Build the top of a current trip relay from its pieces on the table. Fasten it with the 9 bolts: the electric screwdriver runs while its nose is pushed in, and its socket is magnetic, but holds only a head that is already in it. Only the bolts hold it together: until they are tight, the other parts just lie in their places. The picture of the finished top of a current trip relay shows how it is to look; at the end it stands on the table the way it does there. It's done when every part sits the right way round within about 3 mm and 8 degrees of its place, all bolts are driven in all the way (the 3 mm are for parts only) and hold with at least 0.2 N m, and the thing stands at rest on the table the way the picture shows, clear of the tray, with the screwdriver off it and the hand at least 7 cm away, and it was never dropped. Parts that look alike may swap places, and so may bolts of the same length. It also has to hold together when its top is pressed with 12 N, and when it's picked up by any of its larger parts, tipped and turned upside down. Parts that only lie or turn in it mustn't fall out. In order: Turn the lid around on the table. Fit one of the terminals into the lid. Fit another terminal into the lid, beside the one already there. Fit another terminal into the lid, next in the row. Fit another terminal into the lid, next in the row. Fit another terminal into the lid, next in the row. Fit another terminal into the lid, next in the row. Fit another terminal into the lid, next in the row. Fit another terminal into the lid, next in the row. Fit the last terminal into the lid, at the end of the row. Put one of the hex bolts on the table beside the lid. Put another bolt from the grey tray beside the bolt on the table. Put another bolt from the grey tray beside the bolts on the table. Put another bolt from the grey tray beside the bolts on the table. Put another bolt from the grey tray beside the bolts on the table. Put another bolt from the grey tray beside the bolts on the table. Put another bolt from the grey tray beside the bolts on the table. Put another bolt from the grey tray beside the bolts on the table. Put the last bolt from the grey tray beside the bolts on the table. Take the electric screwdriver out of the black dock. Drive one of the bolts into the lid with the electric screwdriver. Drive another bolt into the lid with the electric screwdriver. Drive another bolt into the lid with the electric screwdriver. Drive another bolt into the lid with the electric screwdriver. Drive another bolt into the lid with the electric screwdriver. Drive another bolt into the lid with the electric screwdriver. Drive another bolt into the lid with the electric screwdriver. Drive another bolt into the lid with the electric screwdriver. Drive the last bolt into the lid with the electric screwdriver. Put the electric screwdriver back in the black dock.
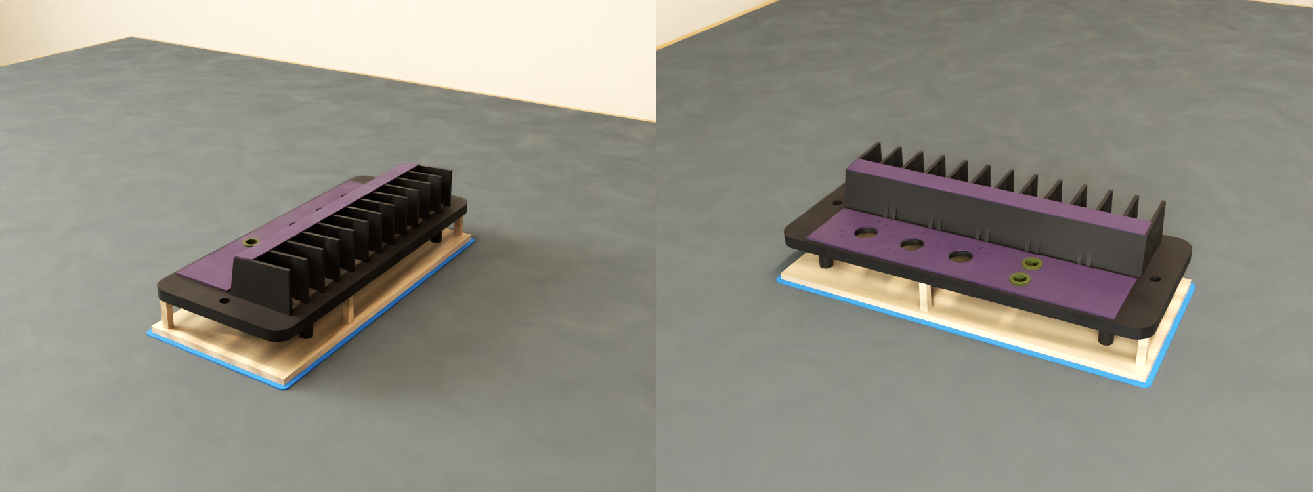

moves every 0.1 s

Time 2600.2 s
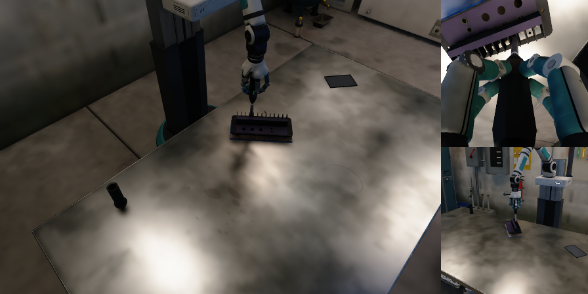C549 R532689490502600502480499598027t500480644i519496644m511519645r486518645l479494645e500545542

Rt497521486
R500498501t497521487
Rt497521487r526468467
Rt497521487
Rt497521486
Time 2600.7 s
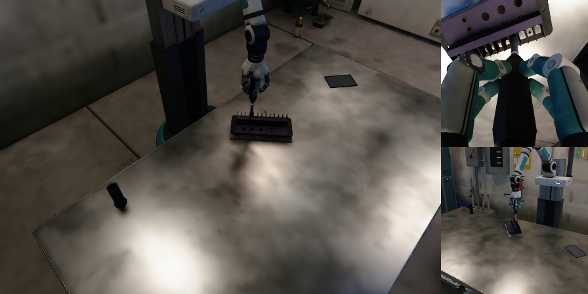C549 R533689490502600501480499598027t500480644i519496644m511519645r486518645l479494645e500545542

Rt497521486r526468466
Rt497521486
Rt497521486
Rt497521486i471505480
R499501501t497521486
R499504501t497521486
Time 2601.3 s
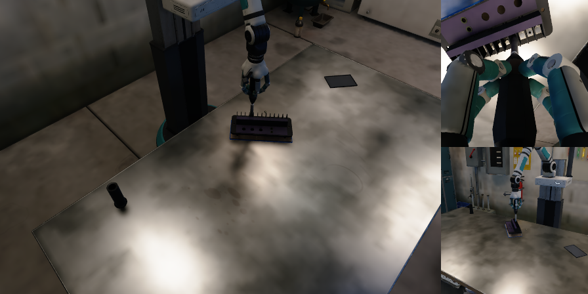C549 R532690490502600501480499598027t500480644i519496644m511519645r486518645l479494645e500545542

R499505501t497521487
R498506502t497521487r525468468l535520469
R498506502t497521486r525469468
R498505502501500500500t497521486
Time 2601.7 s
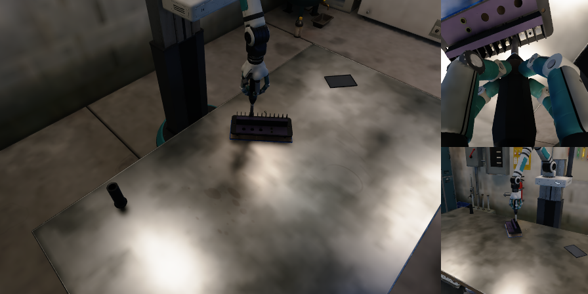C549 R532691490502600501480499598026t500480644i519496644m511518645r486518645l479494645e500546541

R498505502t497521487
Rt497521487m471471465
R498506503t497521487l534520470
Rt497521487
